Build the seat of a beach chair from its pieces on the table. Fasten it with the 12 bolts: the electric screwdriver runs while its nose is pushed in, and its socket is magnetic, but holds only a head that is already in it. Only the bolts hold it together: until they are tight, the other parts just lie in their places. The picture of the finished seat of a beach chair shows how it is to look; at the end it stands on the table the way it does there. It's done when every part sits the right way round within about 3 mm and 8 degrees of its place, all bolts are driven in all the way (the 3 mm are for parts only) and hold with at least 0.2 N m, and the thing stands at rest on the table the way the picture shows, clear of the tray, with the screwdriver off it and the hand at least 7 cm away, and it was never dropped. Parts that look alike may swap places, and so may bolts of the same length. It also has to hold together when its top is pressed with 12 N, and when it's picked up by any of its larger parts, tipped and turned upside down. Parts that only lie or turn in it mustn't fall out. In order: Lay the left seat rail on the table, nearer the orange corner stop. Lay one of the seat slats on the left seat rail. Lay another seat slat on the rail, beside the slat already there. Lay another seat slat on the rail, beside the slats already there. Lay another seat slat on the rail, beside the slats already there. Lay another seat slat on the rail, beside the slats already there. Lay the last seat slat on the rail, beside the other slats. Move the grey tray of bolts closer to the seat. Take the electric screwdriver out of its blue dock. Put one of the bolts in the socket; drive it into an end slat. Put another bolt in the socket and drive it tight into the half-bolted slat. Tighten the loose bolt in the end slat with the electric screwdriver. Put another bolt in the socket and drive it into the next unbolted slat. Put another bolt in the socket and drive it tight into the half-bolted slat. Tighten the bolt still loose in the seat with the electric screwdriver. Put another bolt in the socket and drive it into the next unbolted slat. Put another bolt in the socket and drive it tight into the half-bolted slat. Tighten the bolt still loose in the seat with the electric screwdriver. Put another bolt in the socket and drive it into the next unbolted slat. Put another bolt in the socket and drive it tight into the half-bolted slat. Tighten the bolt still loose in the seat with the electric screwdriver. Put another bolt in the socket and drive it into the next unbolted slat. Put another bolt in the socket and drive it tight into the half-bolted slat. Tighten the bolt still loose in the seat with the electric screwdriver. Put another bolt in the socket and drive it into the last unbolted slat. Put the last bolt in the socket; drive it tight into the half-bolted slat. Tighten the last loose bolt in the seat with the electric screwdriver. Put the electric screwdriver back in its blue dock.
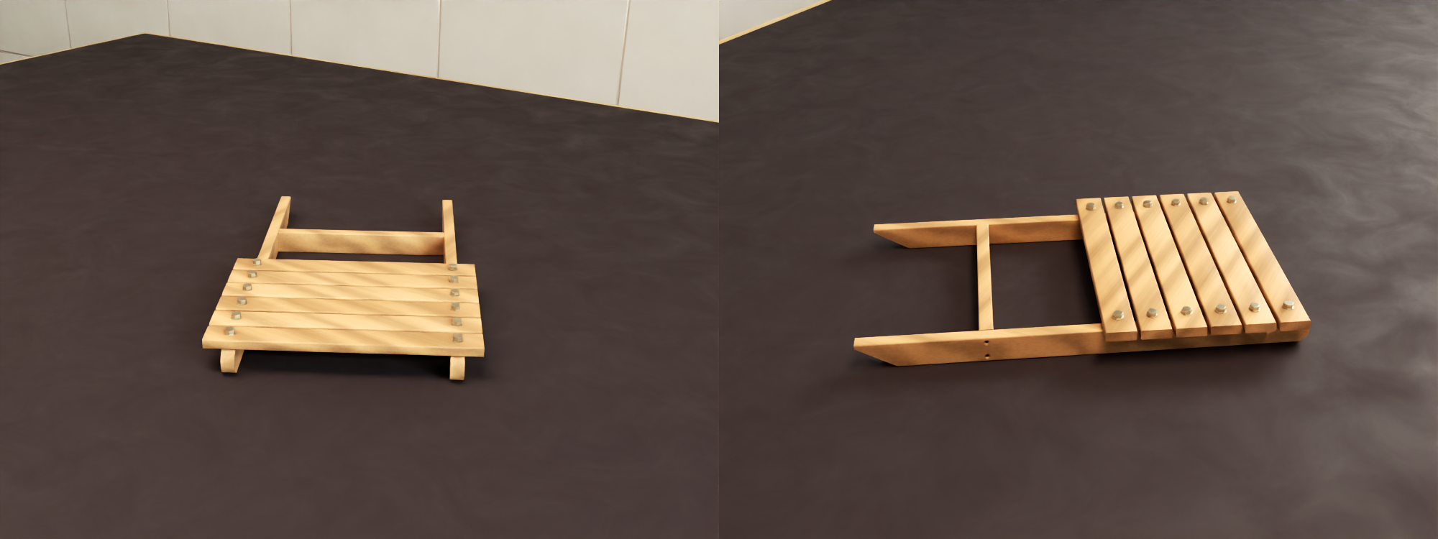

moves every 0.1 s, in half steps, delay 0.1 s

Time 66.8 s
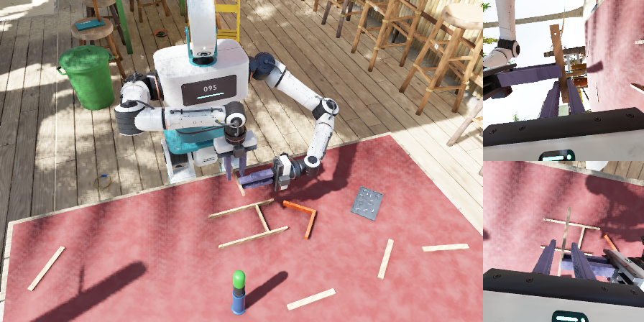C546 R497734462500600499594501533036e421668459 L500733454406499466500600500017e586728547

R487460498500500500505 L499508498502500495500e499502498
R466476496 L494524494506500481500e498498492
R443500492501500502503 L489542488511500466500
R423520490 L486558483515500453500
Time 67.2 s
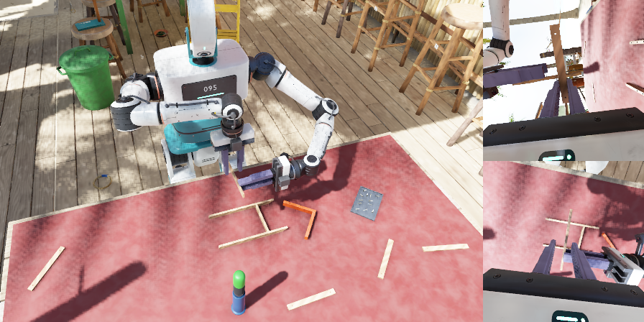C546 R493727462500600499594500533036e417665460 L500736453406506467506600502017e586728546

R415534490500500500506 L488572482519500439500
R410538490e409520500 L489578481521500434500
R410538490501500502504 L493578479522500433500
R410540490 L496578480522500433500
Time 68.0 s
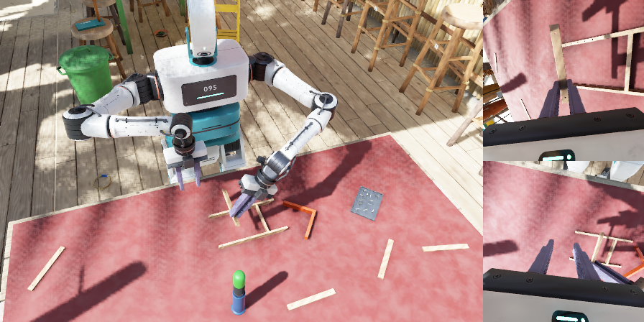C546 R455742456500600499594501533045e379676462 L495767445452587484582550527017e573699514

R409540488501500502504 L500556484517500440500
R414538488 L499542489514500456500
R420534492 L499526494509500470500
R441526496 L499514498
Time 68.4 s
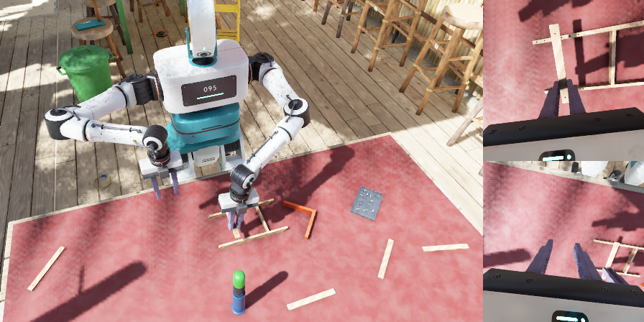C546 R436751453500600499594501533049e362683470 L495779441494600498595507532017e546694498

R462516498 L498506501501500497500
R482508496
hold
hold
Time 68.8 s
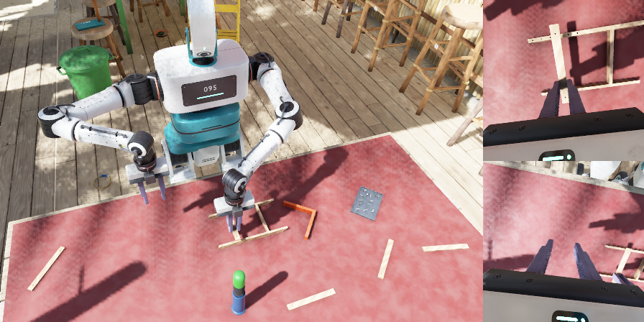C546 R426755452499600499594501533049e354686476 L495781441500600499595500532017e541695497

hold
hold
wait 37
L495502498
L488504495
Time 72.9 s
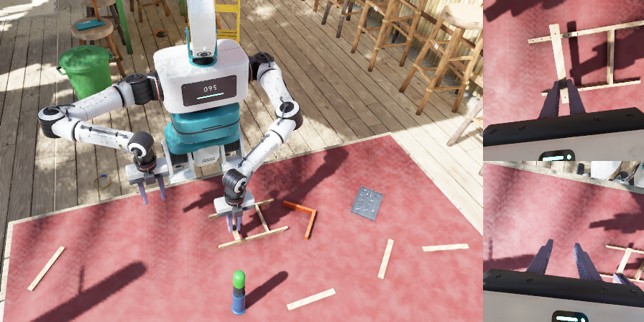C546 R426755452499600499594501533049e354686476 L495781441500600499595501532017e542695497

L477506492
L466510489
L461514487
L461516487e449510494
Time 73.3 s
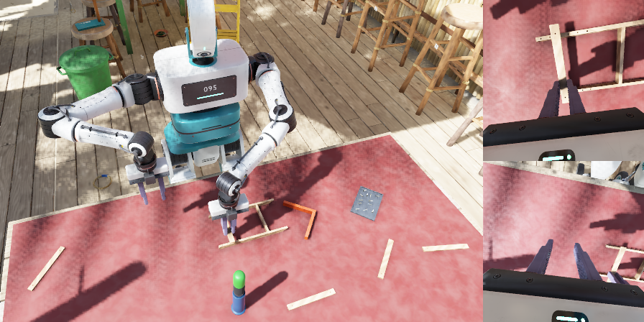C546 R426755452499600499594501533049e354686476 L489783438500600500595500532017e536697496

L466516489
L477514492
L486514496
L494508497
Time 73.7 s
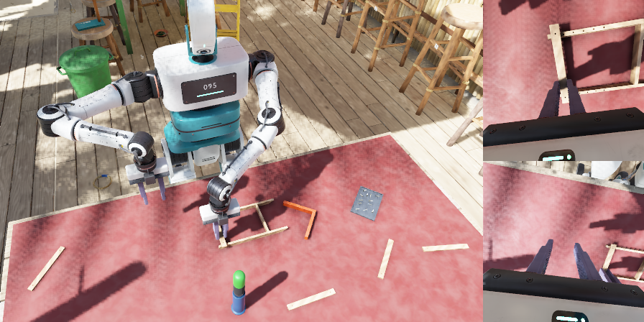C546 R426755452499600499594501533049e354685476 L483786436500600499595500532017e527700495

hold
L499500498
hold
hold
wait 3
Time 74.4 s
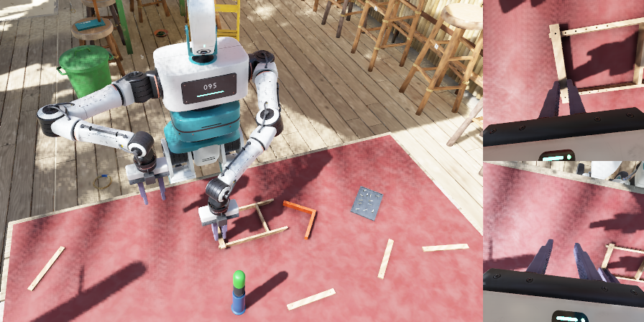C546 R426755452499600499594501533049e354685476 L482787436500600499595501532017e525700495

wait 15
L500504500
L500506500500498500500
hold
L500502500500500500505
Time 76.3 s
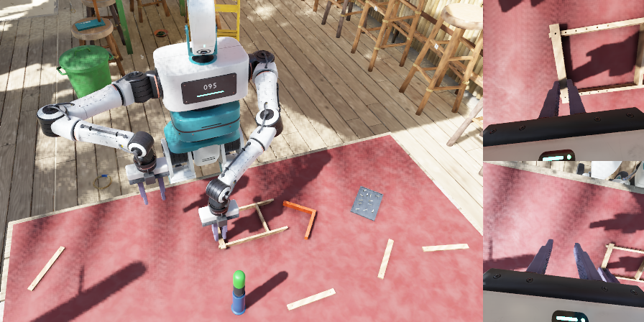C546 R426755452499600499594501533049e354685476 L482788436500600499595501533017e525701495

hold
L500502500500500500515
hold
L499500498499500498486
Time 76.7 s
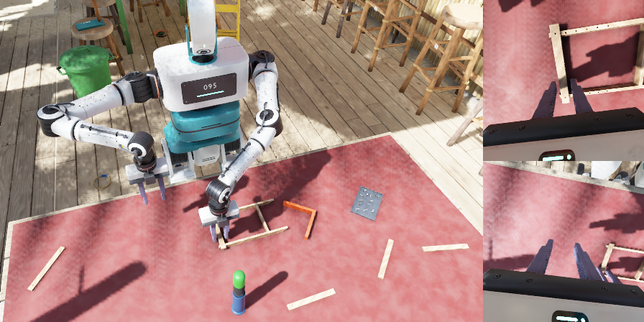C546 R426755452499600499594501533049e354685476 L482788436499600500595501532032e525701495

hold
hold
hold
hold
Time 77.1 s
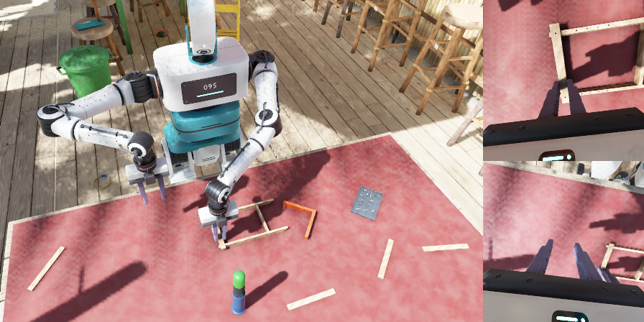C546 R426755452499600499594501533049e354685476 L482788436500600499595500532018e524701495

hold
L500500500500500500504
hold
L500500500500500500509
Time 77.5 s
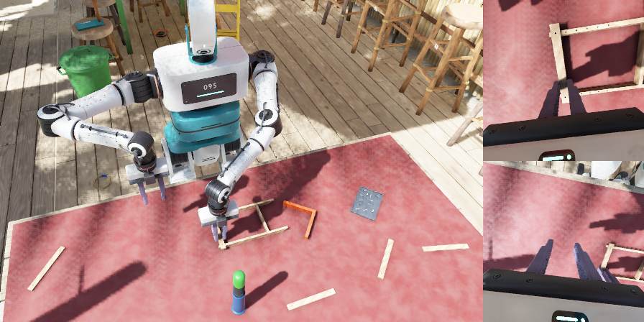C546 R426755452499600499594501533049e354685476 L482788436500600499595500532018e524701495

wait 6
L500500500500500500506
hold
hold
hold
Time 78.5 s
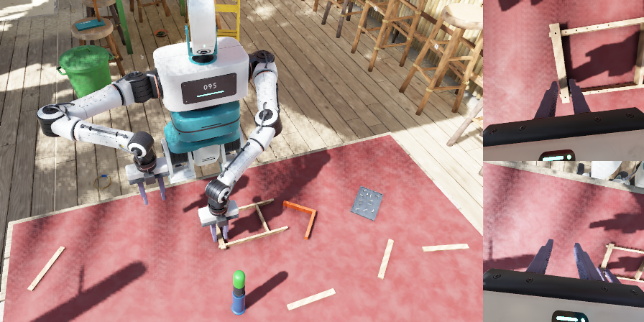C546 R426755452499600499594501533049e354685476 L482788436500600499595500532027e524701495

L500500500500500500496
hold
hold
hold
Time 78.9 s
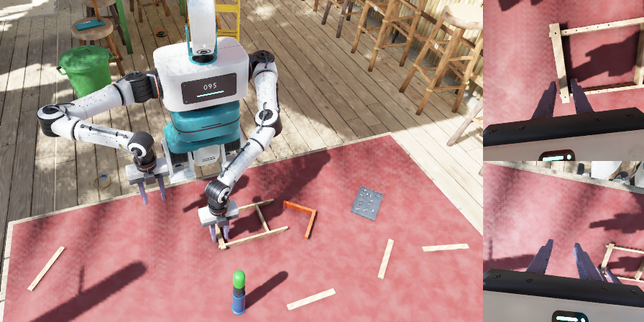C546 R426755452499600499594501533049e354685476 L482788436500600499595500532029e524701495

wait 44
L501498502
L501488502
L505476502
L512462505
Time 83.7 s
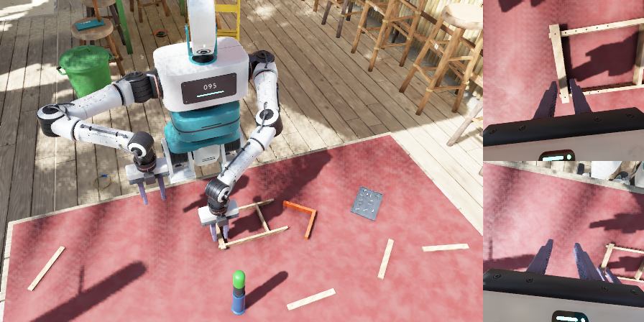C546 R426755452499600499594501533049e354685476 L482787436500600499595500532029e525700495

L520452512501500502505
L534452525
L551460538500500500504e577460510
Re500500500 L564470549
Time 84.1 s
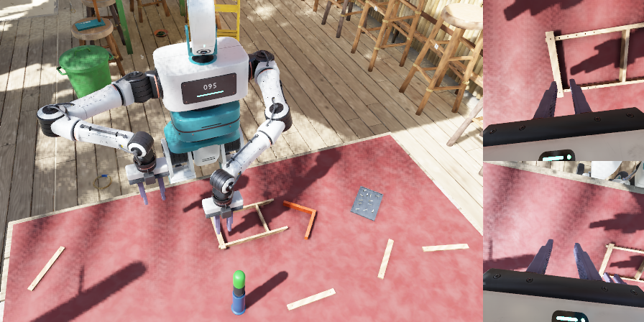C546 R426755452499600499594501533049e354685476 L487778439500600499595501532029e535694495

L570476557e592466529
Re498508501 L573480562503498501500
L573474562504498500505
L574478564
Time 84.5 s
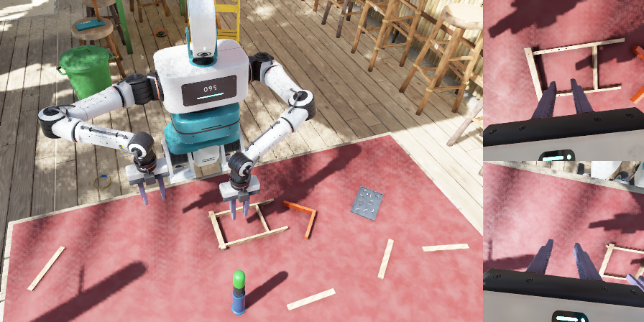C546 R426755452499600499594501533049e354686476 L501772451500600498594501533033e555685502

L577484565502500499507
L578478562
L576476563
L575476561
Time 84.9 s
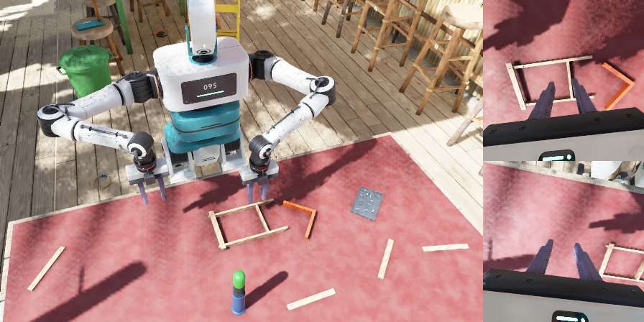C546 R426755452499600499594501533049e354685476 L518767466500600498594501533040e573680515

L575476561504500500504
L576476563
L576478563502498499503e552490586
L576478563
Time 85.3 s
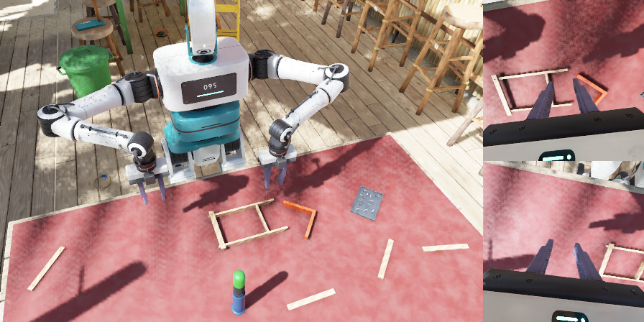C546 R426755452499600499594501533049e354685476 L534761480499600499594501533044e587679532

L573478562
L569480558
L563482552
L549486539
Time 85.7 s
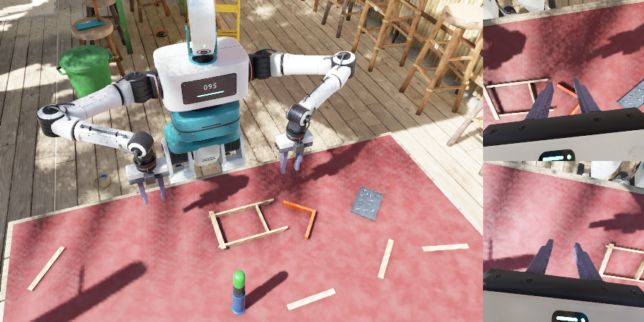C546 R426755452499600499594501533049e354685476 L549756494499600499594501534047e596679553

L531490524502500499505
L515496510
hold
hold
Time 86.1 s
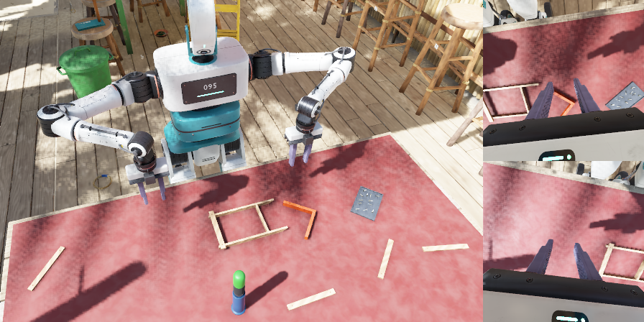C546 R426755452499600499594501533049e354685476 L557754500499600499594501534049e598681563

hold
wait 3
L500500500500500500503
hold
hold
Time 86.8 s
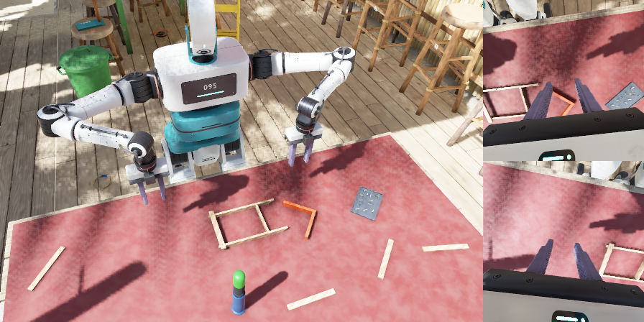C546 R426755452499600499594501533049e354685476 L557754500500600500594500534052e598681563

hold
L500500500500500500494 B496500500
B485500500
B472500500
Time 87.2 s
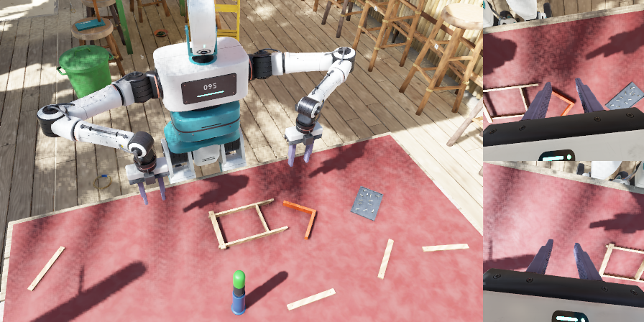C546 R426755453499600499594501533049e354685476 L557754500500600500594500534055e598681563

L498498505500500500504 B465500500
L499498503 B470500500
B485500500
R500502496 B498500497
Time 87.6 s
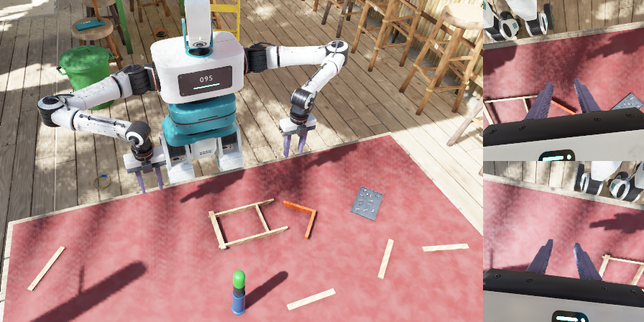C546 R422755466499600499594501533049e350685488 L552754513500600500594500534049e593681575

R495502498502502499500 L499502489500502500500 B502500491
R487500505502504499500 L491500487500504500500 B502500484
R480500509500506500500 L486498487500504500500 B501500478
R479500507500506500500 L486500483500506500500 B500500472
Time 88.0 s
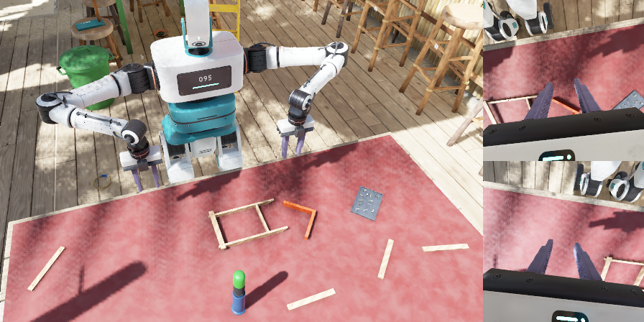C546 R417755467499600500596501529049e346685493 L550754509500600500595500530049e593680571

R480500509500506500500 L486502483500506500500e492488477 B499500465
R479500512500506500500 L484500484500506500500 B499500459
R479500512500506500500 L484498484500506500500 B500500454
R482500510500504500500 L485500485500504500500 B500500448
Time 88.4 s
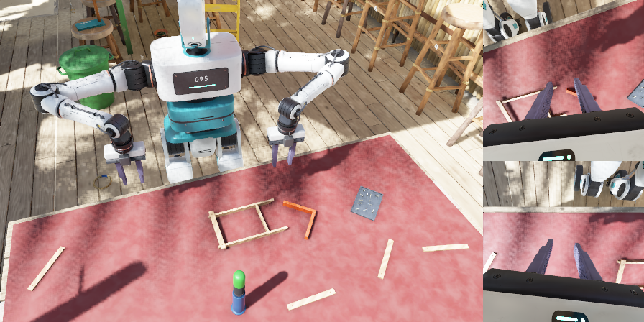C546 R402755474499600500599501514049e335687510 L539754496500600500599500516049e589678551

R482500510500504500500 L485500485500504500500 B500500443
R483500511500504500500 L484500488498506501500 B500500438
R486500512501504502500 L485500490 B500500434
R488500511501504502500 L486500492500504500500 B500500430
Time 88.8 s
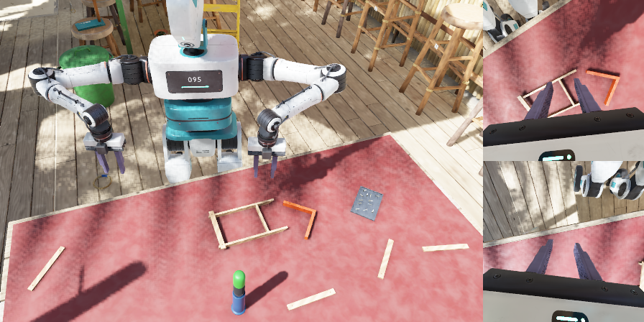C546 R381755488500600499600500493049e323688537 L520754481499600500600501494049e580678524

R490500510500504500500 L487500493 B500500427
R491500509500504500500 L488500495500504500500 B500500424
R492500511500504500500 L488500495 B500500422
R494500510 L489500497498502501500 B500500420
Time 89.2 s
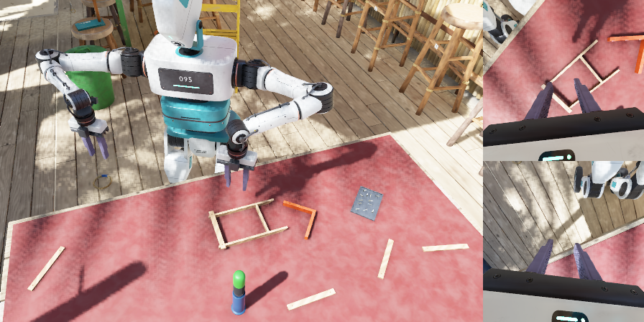C546 R361755509499600500595501468049e317688571 L494754468499600500595501469049e563677496

R495500507500502500500 L492500498498502501500 B500500418
R497500506 L493500499 B500500417
L496500500500502500500 B500500417
R499500503 B500500417
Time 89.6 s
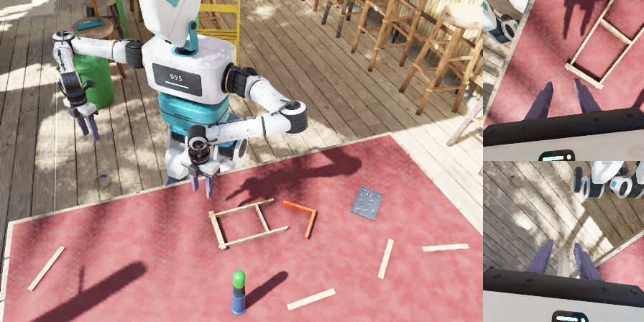C546 R346755537499600500583501444049e320689609 L463754461499600500584501445049e537677471

B500500418
R500500500 B500500419
R500500496 L502498499 B500500421
R501500493 L504500500500498500500 B500500423
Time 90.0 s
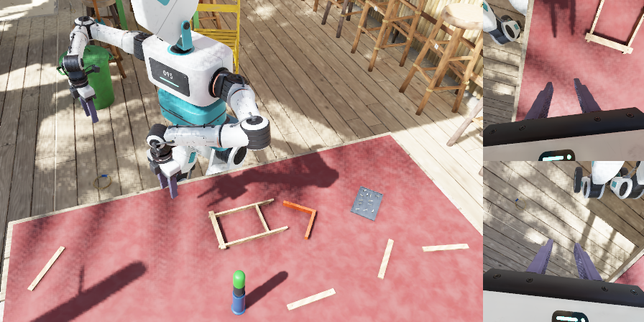C546 R340755566499600500566501425049e333689642 L433754464500600500567501426049e507677453

R501500493502498499500 L508500498 B500500426
R500500491 L510500497498498501500 B500500430
R500500488500498500500 L511500494498496501500 B500500434
R499500487500496500500 L512500493500496500500 B500500438
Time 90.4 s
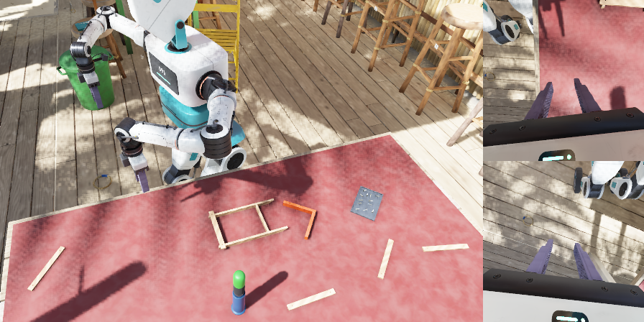C546 R340755592500600501548501412049e350689667 L409754471500600500549500413049e479677445

R497500486500496500500 L512500493500496500500 B500500442
R497500486500496500500 L514500492500496500500 B500500447
R496500484500496500500 L516500491500496500500 B500500453
R495500482500496500500 L515500490500496500500 B500500458
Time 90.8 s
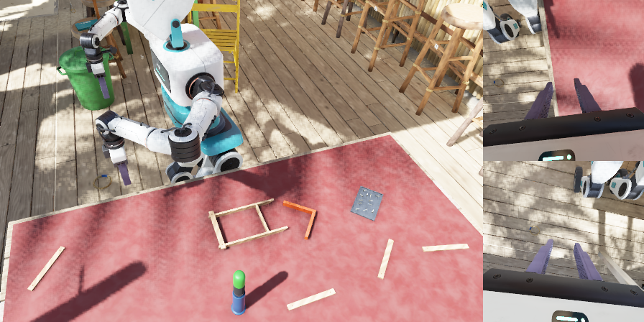C546 R344755609500600501534501406049e365688682 L394754479500600500535500407049e458678442

R494500481500496500500 L516500487500496500500 B500500464
R493500479500494500500 L518500488500494500500 B500500471
R493500479500494500500 L518500488500494500500 B500500477
R491500480500494500500e481488483 L517500486500494500500 B500500483
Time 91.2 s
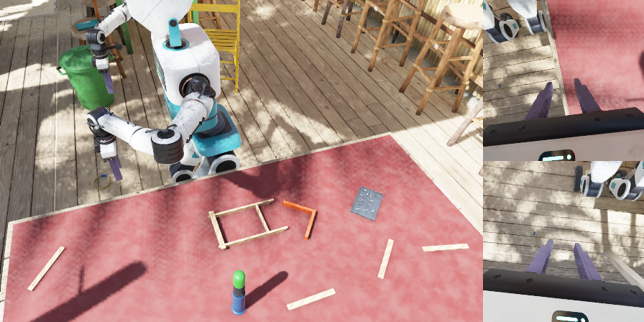C546 R347755618500600501527501404049e374687688 L387754484500600500528500404049e448679441

R491500480500494500500 L517500486500494500500 B500500490
R490498478501494502500 L519500485500494500500 B501500496
R492498477500494500500 L519500485 B510500500
R493500483500496500500 L513502491500496500500 B524500501
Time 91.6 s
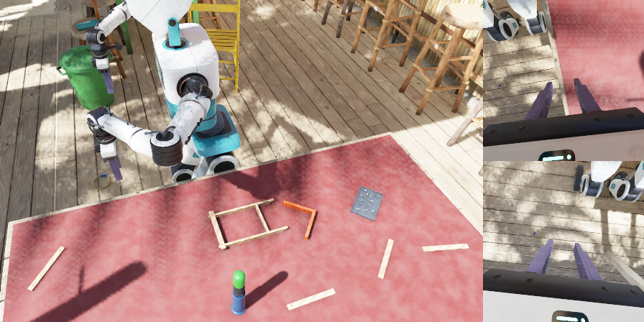C546 R346755617500600501528501404049e373685687 L387754484499600500529500404049e448680440

R492504490 L503504494 B539500500
B549500499
L499500498 B554500500
R500500500 B553500500
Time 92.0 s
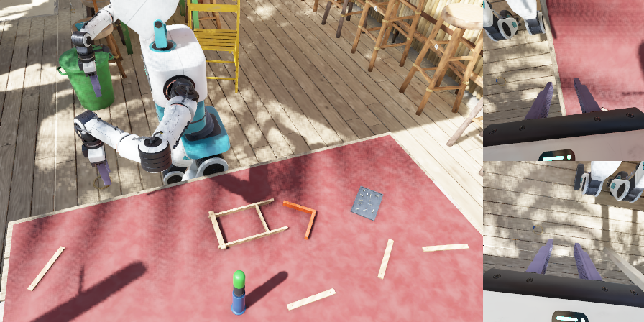C546 R331755609500600501530501404049e357685681 L375754478499600500531500405049e437681435

B547500500
B536500500
B521500500
hold
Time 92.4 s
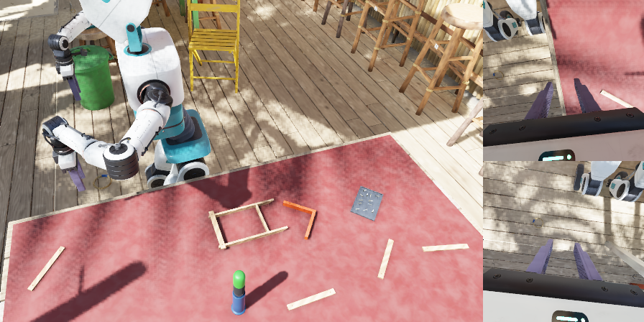C546 R311755603500600501530501404049e337685674 L355754471500600500531500405049e417681428

hold
hold
R499500498
hold
